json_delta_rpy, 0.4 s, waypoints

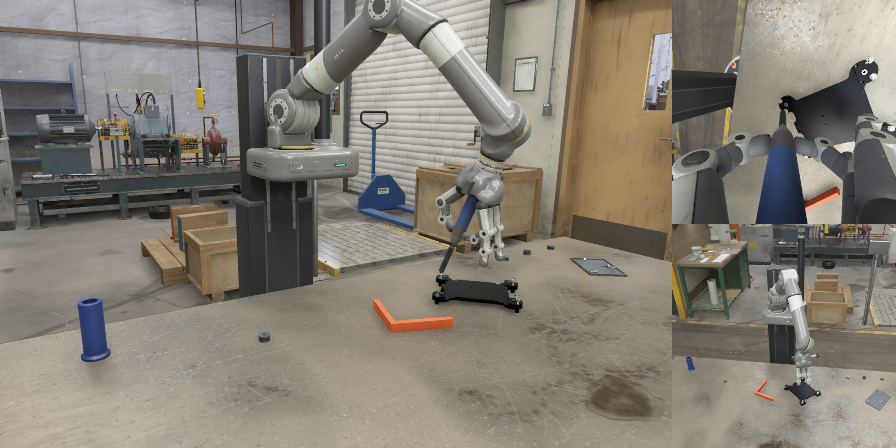R 513 222 142, -35 -9 -93, 90 26 -36, 23, tips 0 -26 158, 30 103 173, 0 20 160, -30 95 176. Base. Camera 1361 -598 426, -85 48 -22, 49 87 0

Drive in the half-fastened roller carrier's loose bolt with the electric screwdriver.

{"arm": {"position": {"x": -45.7, "y": -1.4, "z": 17.6}, "rotation": {"roll": 4.5, "pitch": -17.1, "yaw": -9.2}, "grip": 0.06, "thumb": {"thumb_x": 0.0, "thumb_y": 15.3, "thumb_z": -7.4}, "index": {"index_x": 0.0, "index_y": 5.1, "index_z": -3.5}, "middle": {"middle_x": 0.0, "middle_y": -23.9, "middle_z": -13.7}, "ring": {"ring_x": 0.0, "ring_y": 0.6, "ring_z": -0.9}}, "base": {"forward": 0.2, "left": 0.0, "turn_left": 0.0}}
